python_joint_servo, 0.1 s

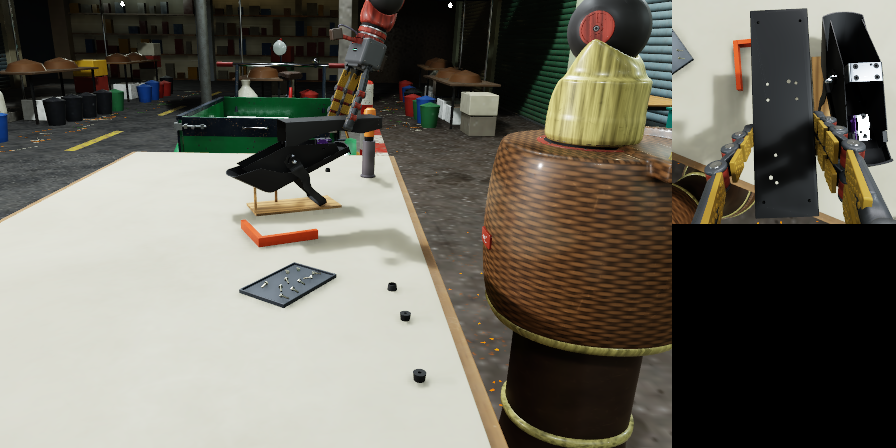R joints 40 8 27 109 36 31 86, 479 -266 233, 31 14 -94, 40 -92 0, 66. Torso joints 255. Base. Camera 467 990 400, 2 -95 -31, -100 -2 1
arm.servo_j([0.701, 0.140, 0.469, 1.909, 0.630, 0.547, 1.504])
arm.gripper.move(0.066)
torso.move(0.255)
base.move(0.000, 0.000, 0.000)

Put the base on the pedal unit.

arm.servo_j([0.711, 0.188, 0.452, 1.855, 0.614, 0.569, 1.516])
arm.gripper.move(0.050)
